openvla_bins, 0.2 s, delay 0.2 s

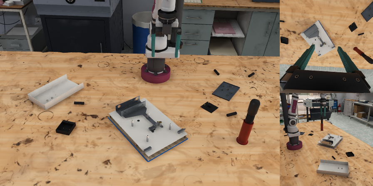R 99 -156 1024, 0 81 59, 100 3 -4, 80. Camera 815, 0 -80 -60

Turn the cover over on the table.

100 145 133 124 136 133 255
